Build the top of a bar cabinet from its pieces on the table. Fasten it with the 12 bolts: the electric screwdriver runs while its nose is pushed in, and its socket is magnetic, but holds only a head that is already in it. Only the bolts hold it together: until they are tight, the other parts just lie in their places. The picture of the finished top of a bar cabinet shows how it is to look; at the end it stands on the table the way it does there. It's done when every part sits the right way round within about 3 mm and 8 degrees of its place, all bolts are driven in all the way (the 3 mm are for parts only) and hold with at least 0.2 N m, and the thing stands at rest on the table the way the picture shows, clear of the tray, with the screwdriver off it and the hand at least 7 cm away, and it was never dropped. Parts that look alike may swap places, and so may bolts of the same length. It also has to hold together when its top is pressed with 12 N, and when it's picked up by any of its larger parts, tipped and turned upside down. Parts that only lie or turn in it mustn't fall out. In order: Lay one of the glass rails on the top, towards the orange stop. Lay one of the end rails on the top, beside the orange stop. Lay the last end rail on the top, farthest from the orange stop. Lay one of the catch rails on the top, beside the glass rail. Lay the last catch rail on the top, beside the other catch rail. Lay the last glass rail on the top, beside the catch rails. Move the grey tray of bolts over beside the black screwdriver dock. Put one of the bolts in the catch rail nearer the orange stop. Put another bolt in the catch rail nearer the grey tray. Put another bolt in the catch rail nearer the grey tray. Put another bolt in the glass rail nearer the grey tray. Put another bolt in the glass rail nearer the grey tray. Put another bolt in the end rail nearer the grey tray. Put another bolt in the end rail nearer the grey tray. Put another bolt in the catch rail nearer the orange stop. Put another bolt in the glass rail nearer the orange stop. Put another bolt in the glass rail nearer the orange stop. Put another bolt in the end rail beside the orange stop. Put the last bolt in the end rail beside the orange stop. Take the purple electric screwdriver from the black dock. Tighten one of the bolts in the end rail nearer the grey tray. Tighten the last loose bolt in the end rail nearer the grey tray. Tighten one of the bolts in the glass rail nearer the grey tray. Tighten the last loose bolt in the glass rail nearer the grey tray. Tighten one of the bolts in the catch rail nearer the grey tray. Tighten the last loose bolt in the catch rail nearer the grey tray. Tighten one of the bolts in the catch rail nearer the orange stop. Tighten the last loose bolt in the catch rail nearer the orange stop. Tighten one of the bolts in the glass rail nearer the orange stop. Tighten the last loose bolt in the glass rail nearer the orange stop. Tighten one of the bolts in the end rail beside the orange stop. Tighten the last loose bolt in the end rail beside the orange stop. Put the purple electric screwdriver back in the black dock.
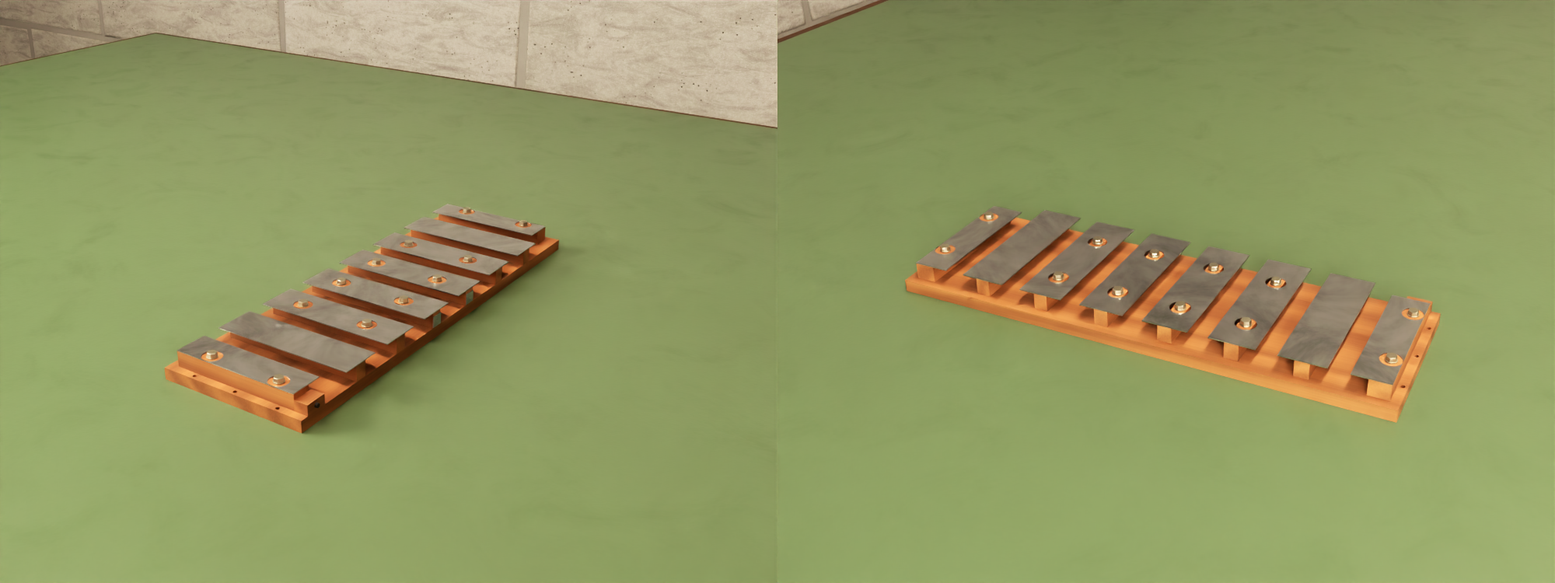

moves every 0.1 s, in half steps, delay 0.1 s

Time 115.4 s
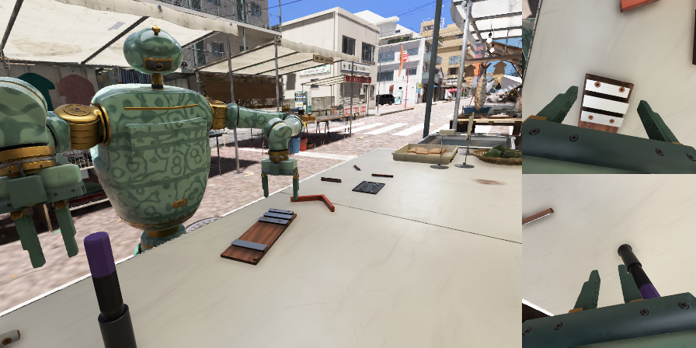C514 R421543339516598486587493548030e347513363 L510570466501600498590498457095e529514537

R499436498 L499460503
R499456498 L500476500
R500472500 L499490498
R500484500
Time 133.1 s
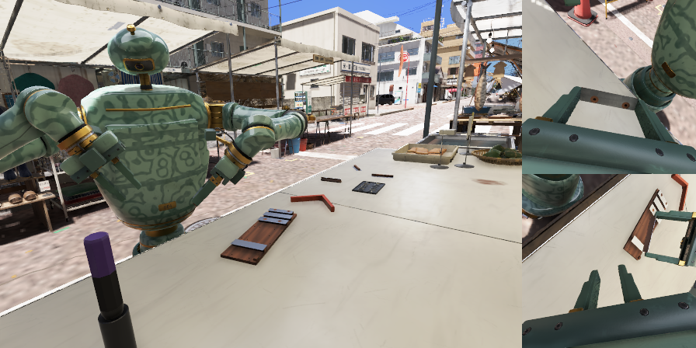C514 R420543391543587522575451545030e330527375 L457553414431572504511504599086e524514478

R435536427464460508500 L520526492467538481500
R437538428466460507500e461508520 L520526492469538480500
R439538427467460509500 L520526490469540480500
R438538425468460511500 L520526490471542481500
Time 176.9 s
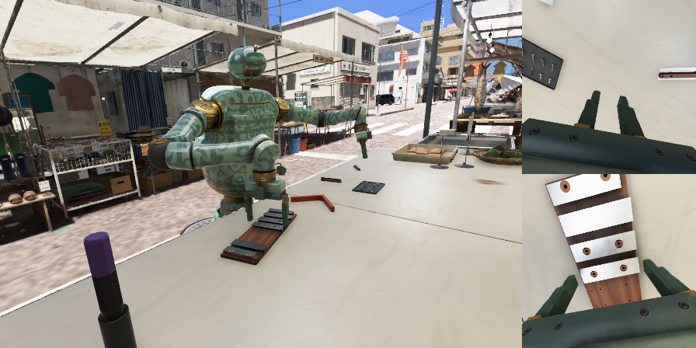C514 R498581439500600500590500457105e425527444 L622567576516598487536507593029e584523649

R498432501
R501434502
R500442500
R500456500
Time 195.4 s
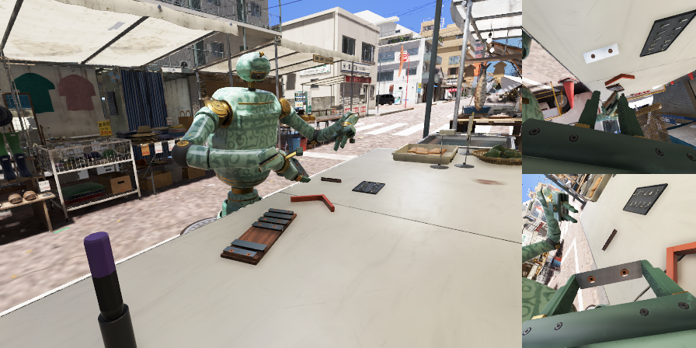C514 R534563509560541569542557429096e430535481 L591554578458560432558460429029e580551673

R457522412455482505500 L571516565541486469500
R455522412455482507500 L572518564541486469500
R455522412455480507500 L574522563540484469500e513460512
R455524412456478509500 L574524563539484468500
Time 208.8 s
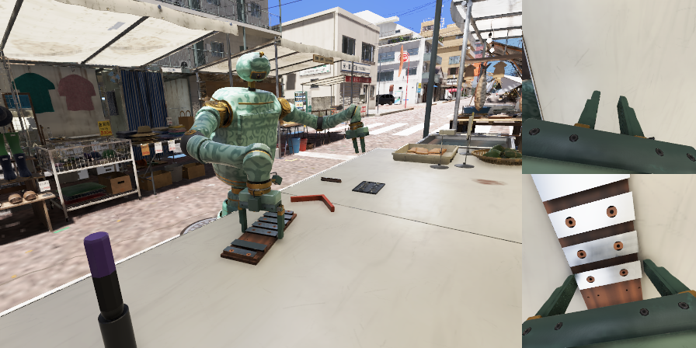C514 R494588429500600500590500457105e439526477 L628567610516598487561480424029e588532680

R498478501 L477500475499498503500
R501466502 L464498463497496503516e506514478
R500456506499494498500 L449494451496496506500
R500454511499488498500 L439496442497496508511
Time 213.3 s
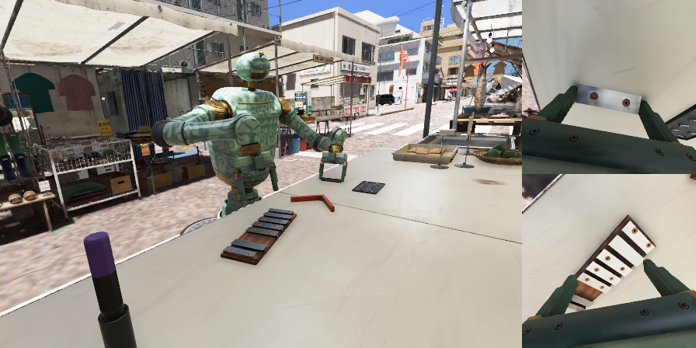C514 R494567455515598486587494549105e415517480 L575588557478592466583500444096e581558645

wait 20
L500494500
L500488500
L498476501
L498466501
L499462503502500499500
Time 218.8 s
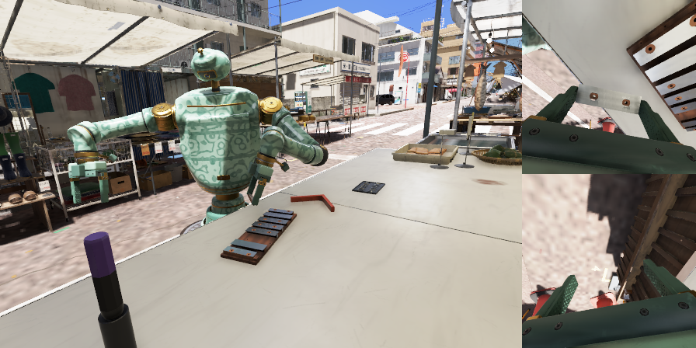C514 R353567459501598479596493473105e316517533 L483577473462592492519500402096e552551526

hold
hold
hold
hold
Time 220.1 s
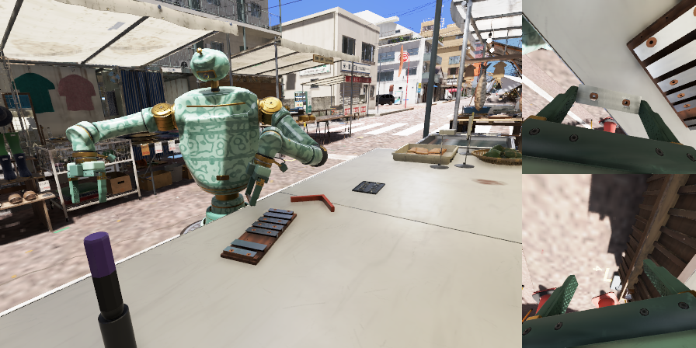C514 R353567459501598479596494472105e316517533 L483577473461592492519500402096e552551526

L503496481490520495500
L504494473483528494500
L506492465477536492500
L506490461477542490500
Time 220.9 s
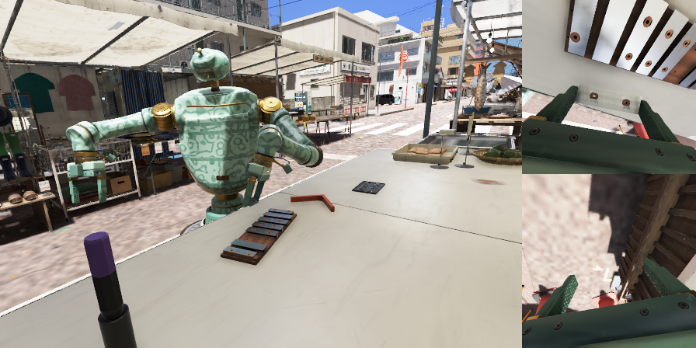C514 R353567459501598479596494472105e316517533 L485575459467593486465474410096e544551519

L505498459475546486500
L505498459477546485500
L505500457478546483500
L503502458479546485500
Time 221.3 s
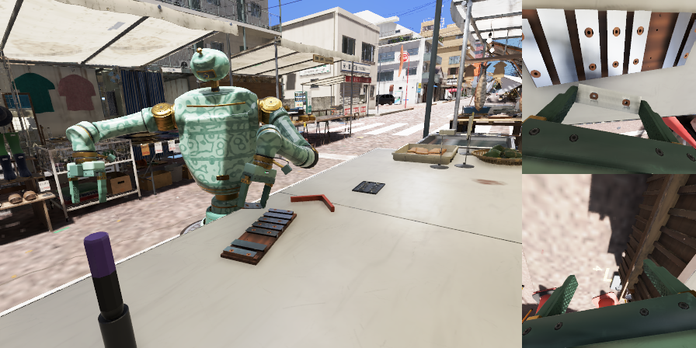C514 R353567459501598479596494472105e316517533 L487575449471594481432466435096e539550515

L503504458479546485500
L505506459478546483500e476502488
L505506459478546483500
L505508459480546482500
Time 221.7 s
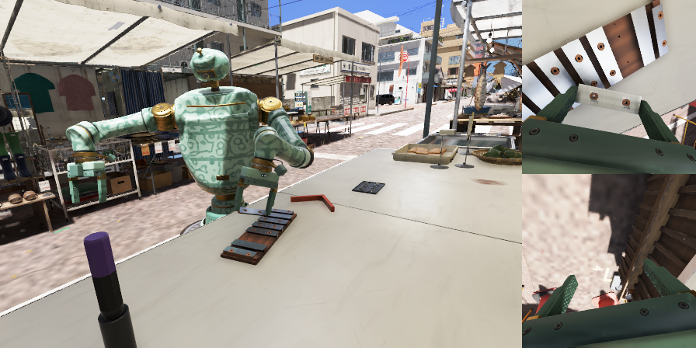C514 R353567459501598479596494472105e316517533 L487577440475594476410469469096e534549512

L505510457481546479500
L505512459481546479500
L505512459481546479500
L505514459481546479500
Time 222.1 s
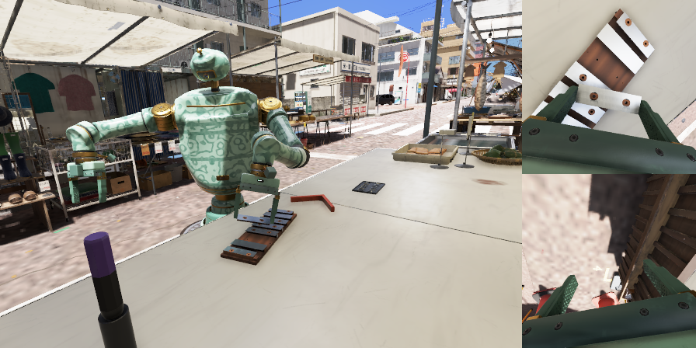C514 R353567459501598479596494472105e316517533 L489579430480594472402481507096e530547508

L504514462484542481500
L504512466487536484500
L503508475491526488500
L502504484493518492500
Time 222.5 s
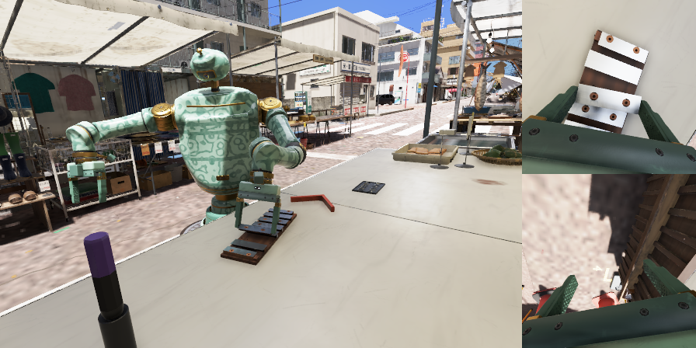C514 R353567459501598479596494472105e316517533 L489582423484593468407496535096e527544505

hold
L502500499497502499500
hold
hold
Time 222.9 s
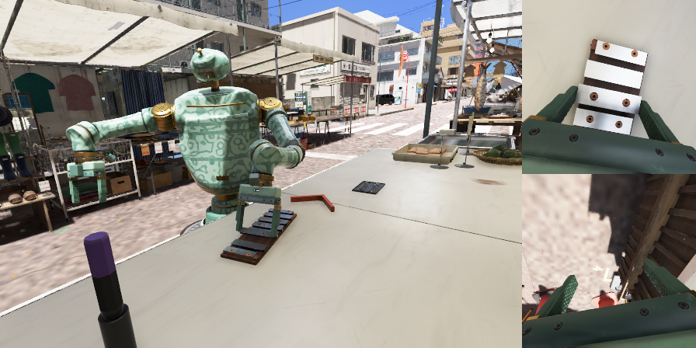C514 R353567459501598479596494472105e316517533 L490583420484593466410501543096e526543505

hold
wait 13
L498502501
L498506501498502501500
L498508501
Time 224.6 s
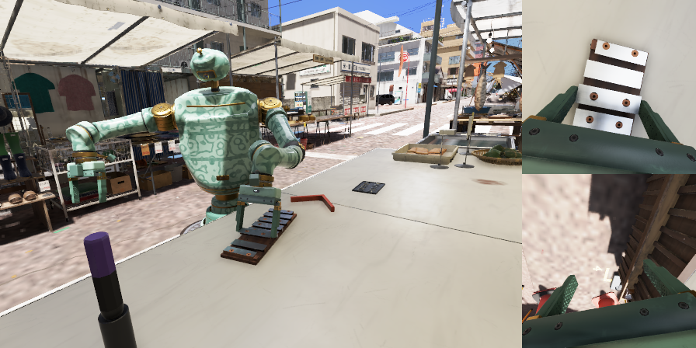C514 R353567459501598479596494472105e316517533 L489584420484593466410501544096e526544505

L501508502
L501510502
L501510502
L498508501
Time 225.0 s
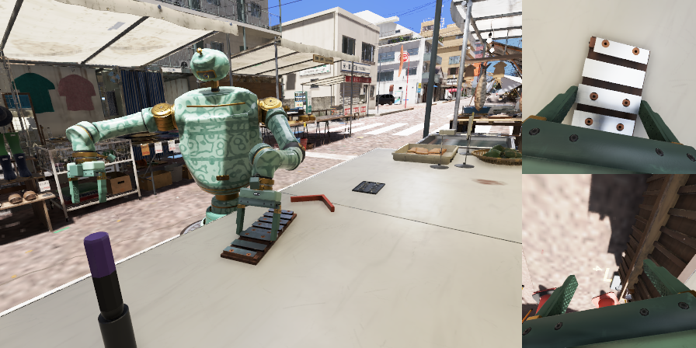C514 R353567459501598479596494472105e316517533 L490586420484592466410500544096e526545506

L500506500
L501506502
L501506502
hold
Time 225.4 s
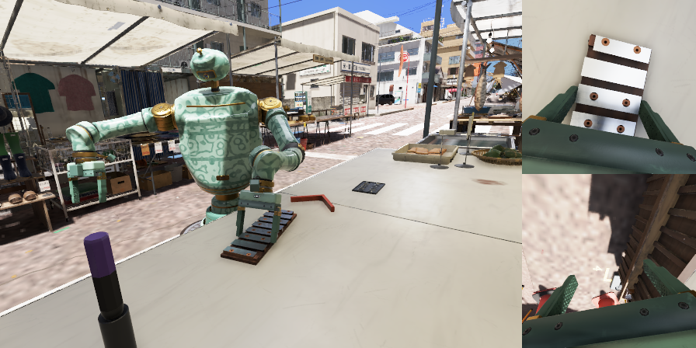C514 R353567459501598479596494472105e316517533 L489587420483592465410500544096e526545506

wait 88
L501502502
L501498502
L501496502500500500514
L500496500500500500509
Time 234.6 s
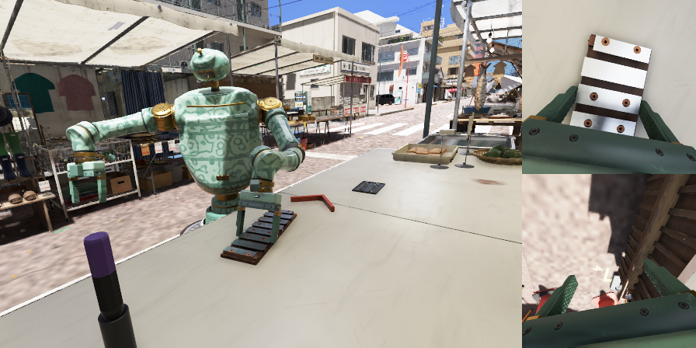C514 R353567459501598479596494472105e316517533 L489587421484592465410500544096e526545506

hold
hold
L501496502
L501488502
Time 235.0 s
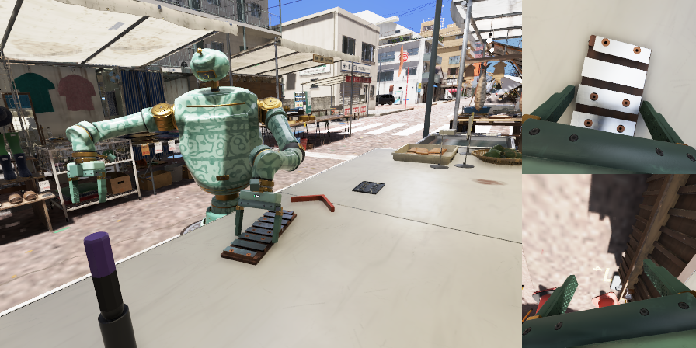C514 R353567459501598479596494472105e316517533 L489587420484592465410500544105e526545506

L501478502
L503466501
L509458507501494502500
L517456517504486505500
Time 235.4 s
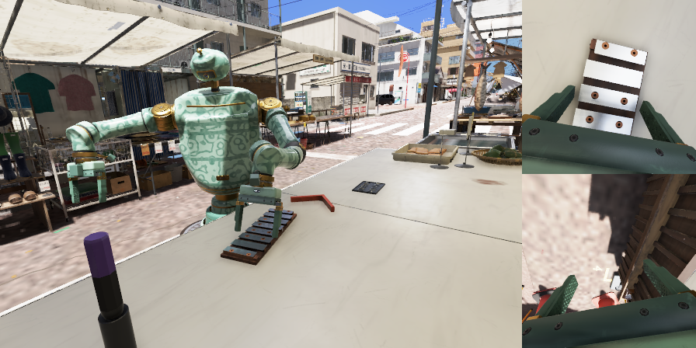C514 R353567459501598479596494472105e316517533 L490581421484592465410500543105e528543505

L530458527507476506500
L547462537507464508500
L557468546511458511500
L563476550513454512500
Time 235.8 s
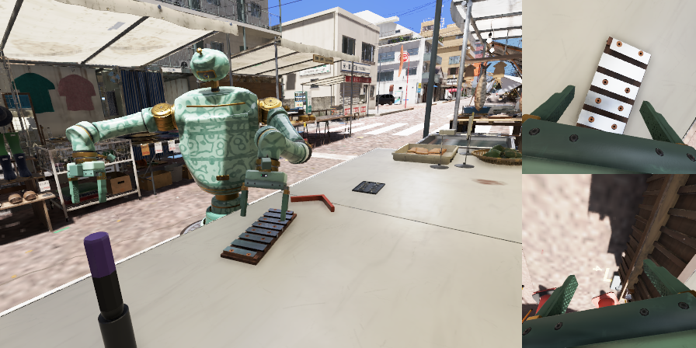C514 R353567459501598479596493472105e316517533 L498572428486593466403494522105e537543509

L565480552513450512500e548504530
L569482550511448513500
L569484550511448513500
L567488551513450510500
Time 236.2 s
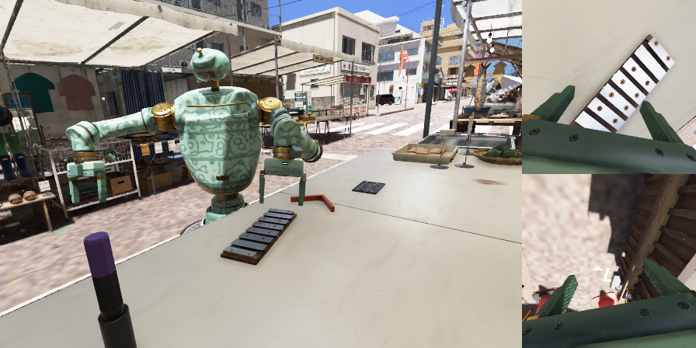C514 R353567459501598479596493472105e316517533 L513567438489594469403484483105e549543517

L565488552511450511500
L565490552511448511500
L565494552511448511500
L565496552508448510500
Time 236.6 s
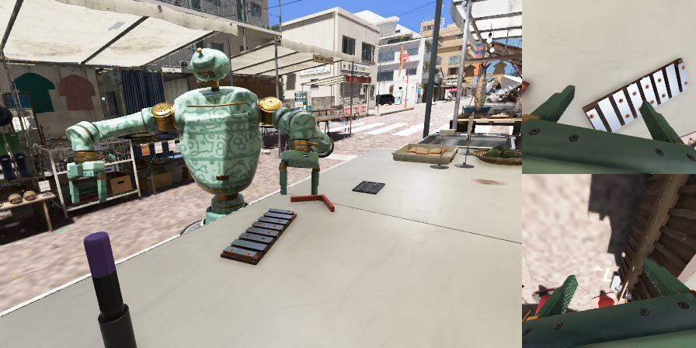C514 R353567459501598479596493472105e316517533 L525565448493596472416479451105e559541523

L565500552507448508500
L565502552508448510500
L564504552508448510500e540482553
L564504554507448508500
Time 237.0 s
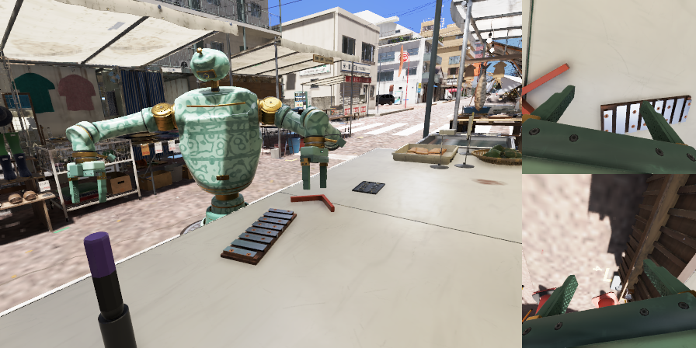C514 R353567459501598479596493472105e316517533 L540565459497597474443477421105e570536535

L561506551507452506500
L555508543504458505500
L542508531504466505500
L530504521503478503500
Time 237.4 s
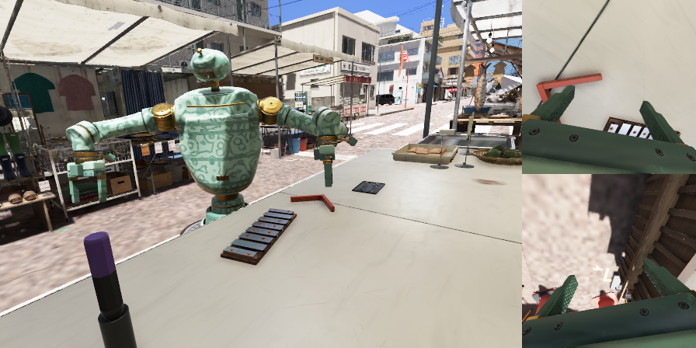C514 R353567459501598479596493472105e316517533 L553566470500597478477478405105e578531547

L516502513503488501500
hold
L501500502
L500498500500500500500
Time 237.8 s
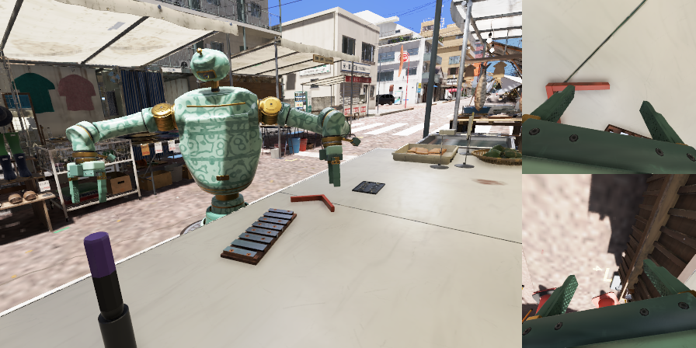C514 R353567459501598479596494472105e316517533 L557567473501598479489480403105e580529551

hold
hold
L501500502 B500500503
B501501510
B502503519
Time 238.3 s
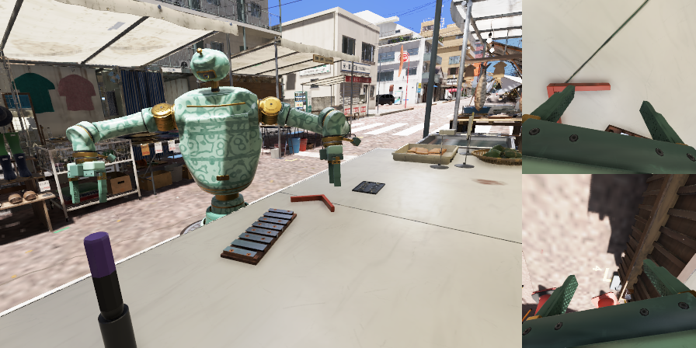C514 R355567457501598479596493474105e317517531 L559567474502598479490480403105e581528553

B503504528
B503505537
B504506545
B505507552
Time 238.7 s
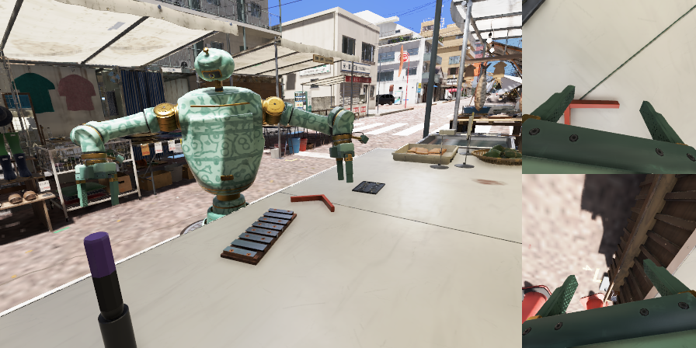C514 R373567447503598479599493485105e327517516 L574567486504598480501480402105e587528567

L500500500 B505508560
B505509566
B506510569
B506510573
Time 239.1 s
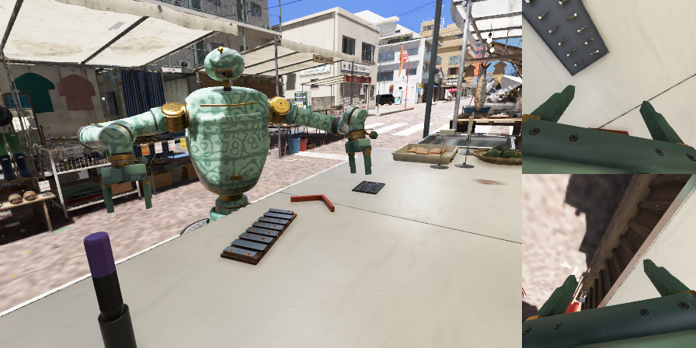C514 R402567435507598480600494502105e342517498 L593567508507598481517480404105e592528586

B506511577
B507511579
B507511580
B506511580
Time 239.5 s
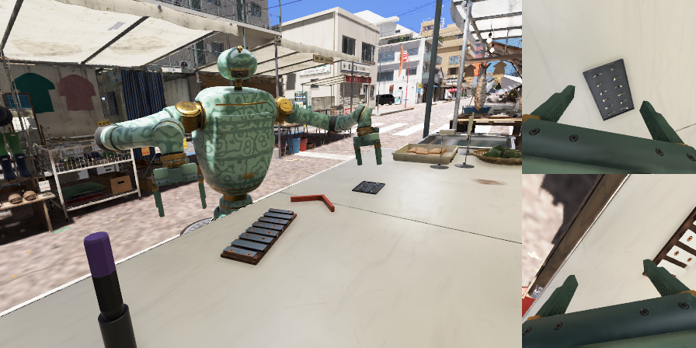C514 R446567427511598482597494525105e372517474 L614567543512598483540480411105e594528618

B506511577
B507511576
B506510572
B505509567
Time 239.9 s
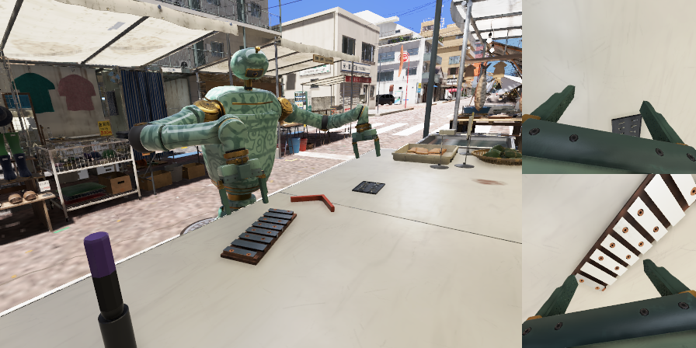C514 R490567429515598485588494547105e408517457 L626567582515598486560480423105e589528650

B505508561
B505507554
B504507548
B504506540
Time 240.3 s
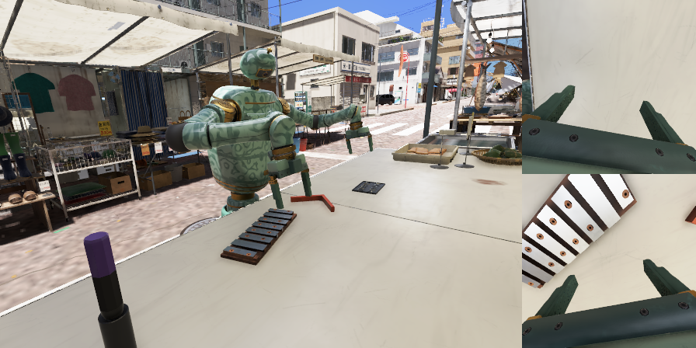C514 R526567439517598489577494564105e443517450 L629567616518598489574480436105e577528679

B503504531
B502503522
B501502513
hold
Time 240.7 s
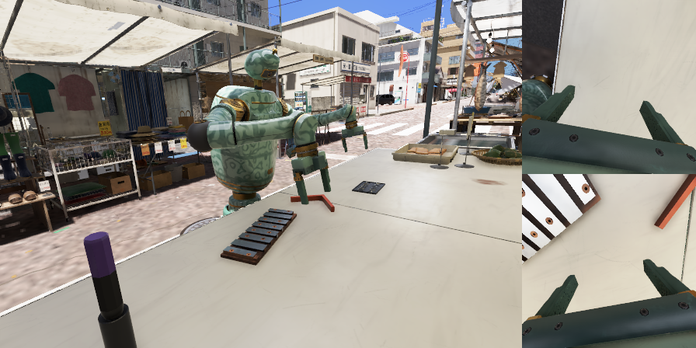C514 R538567444518598490572494569105e454517449 L628567628519598491578480441105e572528686

hold
hold
hold
hold
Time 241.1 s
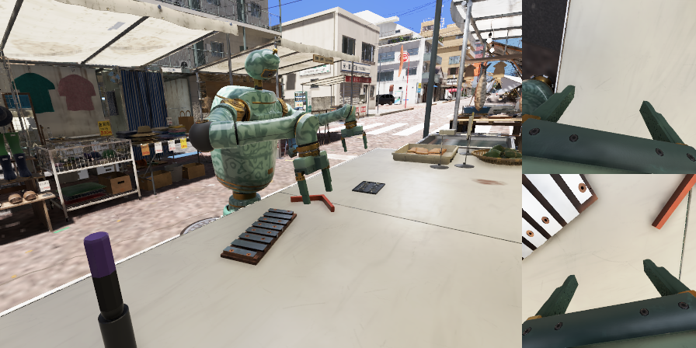C514 R538567444518598490572494569105e455517449 L628567628519598491579480442105e572528687

hold
hold
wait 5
R501498504
R507498512500496500500
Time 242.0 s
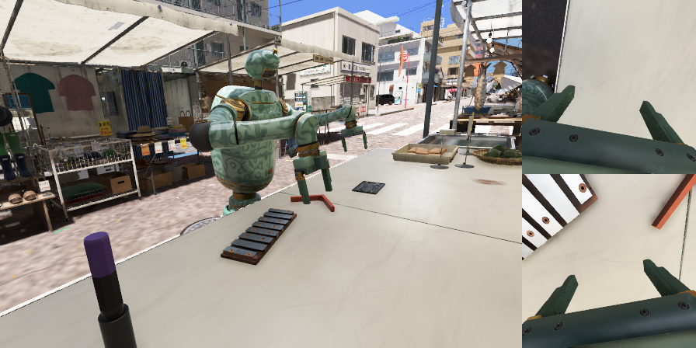C514 R538567445518598490572494569105e456517449 L628567628519598491578480441105e572528687

R518498525498492501500
R533500541499490503500
R546500551499488503500
R556498560499484503500
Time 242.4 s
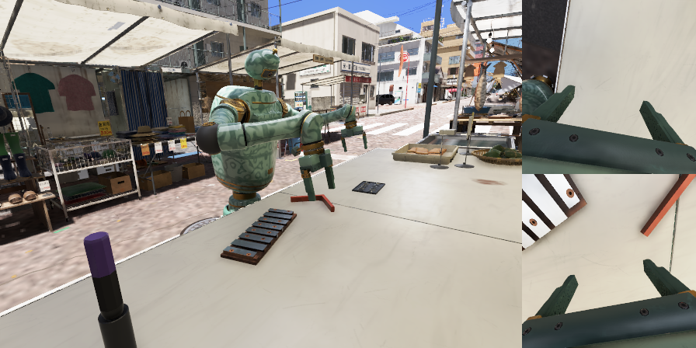C514 R544567451518598491567495574105e460519449 L628567628519598491579480442105e572528687

R561494566497480503500
R559496569497480503500
R560496571497480503504
R558498572498480505500
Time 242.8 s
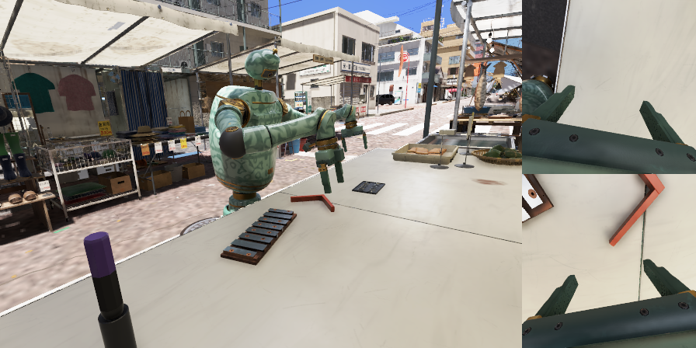C514 R559567468516598491554499584105e481524452 L628567628519598491579480441105e572528687

R556498572500478504500
R558498570499478503500
R558498570497476503500
R558498572497474503500
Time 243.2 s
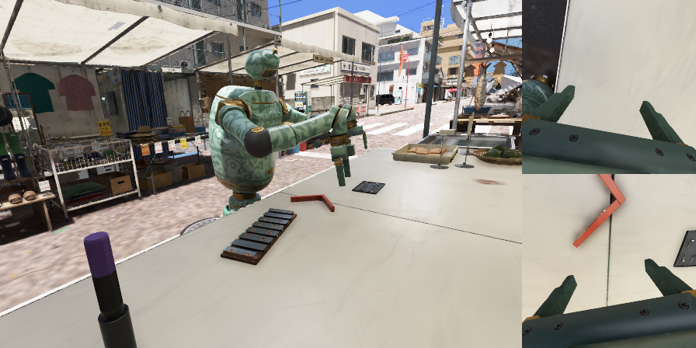C514 R572567484514599492539502592109e499525458 L628567628519598491579480441105e572528687

R559498573497472503500
R556502571499472503500e570508552
R556502571500470504500
R558504570498466505500
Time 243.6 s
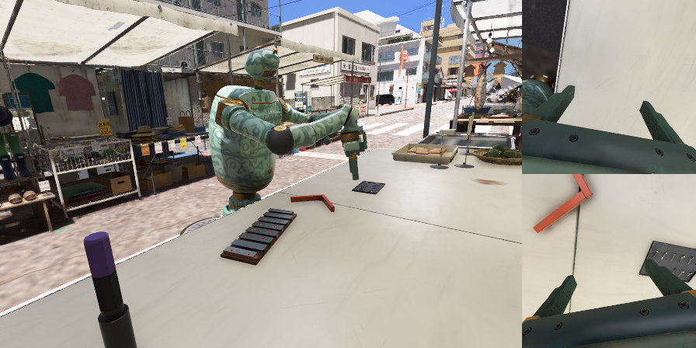C514 R585567500511599494517504598109e516526470 L628567628519598491579480441105e572528687

R558506570497464503500
R555508569498460505500
R552510566500458504500
R550512562500454504500
